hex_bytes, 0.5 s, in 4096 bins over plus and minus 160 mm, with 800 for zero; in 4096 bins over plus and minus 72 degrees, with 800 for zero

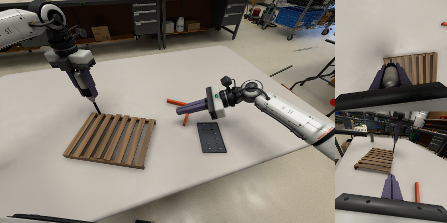R 50 411 373, -87 48 10, 11 0 99, 2. L -314 354 419, -1 100 -2, 99 1 -12, 36. Base. Head 6 48. Camera 509, 0 74 67, 100 0 0

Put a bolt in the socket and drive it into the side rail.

800800800800800800FFE800800800800800800FF0800800800800800
